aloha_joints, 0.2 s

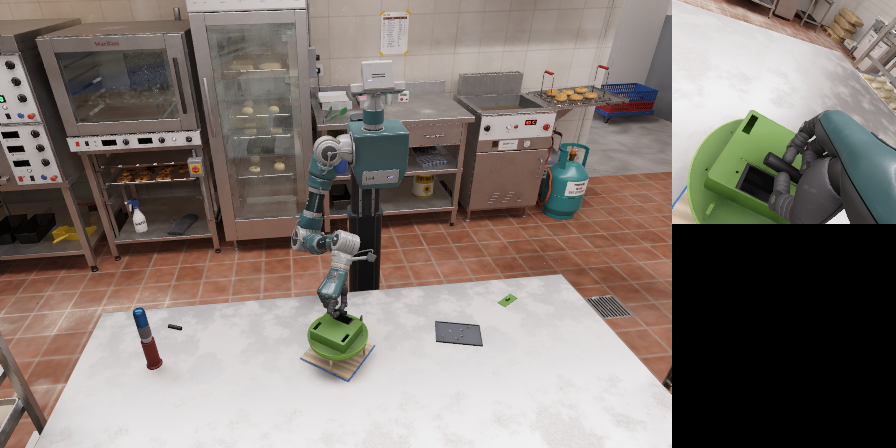R joints 11 18 -16 115 -10 -89 59, 532 -191 137, 19 8 -98, 77 -63 10, 3, tips 18 34 106, 18 59 107, 7 45 63, -10 43 56, -22 41 51. Torso joints 752. Base. Camera 1588 -306 1069, -86 9 -50, 12 99 -2
[0.188, 0.312, -0.277, 2.013, -0.176, -1.557, 1.022, 0.03, 0.018, 0.034, 0.106, 0.018, 0.059, 0.107, 0.007, 0.045, 0.063, -0.010, 0.043, 0.056, -0.022, 0.041, 0.051, 0.752, 0.000, 0.000, 0.000]

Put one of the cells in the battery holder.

[0.182, 0.290, -0.293, 1.980, -0.212, -1.527, 1.051, 0.00, 0.018, 0.038, 0.104, 0.019, 0.055, 0.106, 0.007, 0.045, 0.063, -0.010, 0.043, 0.056, -0.021, 0.041, 0.051, 0.752, 0.000, 0.000, 0.000]
